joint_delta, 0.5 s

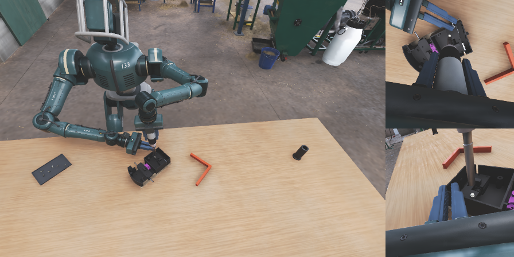R joints 66 20 -97 96 -25 -4 -89, 440 163 67, 24 95 -21, 97 -25 0, 7. L joints 97 38 -80 94 -83 104 -123, 478 171 203, 0 0 -100, 1 100 0, 37. Torso joints 289. Base. Camera 1007 234 863, -64 15 -75, 15 99 6

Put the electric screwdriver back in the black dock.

R502500497499502501501501 L501500501500501501500465 B500500500
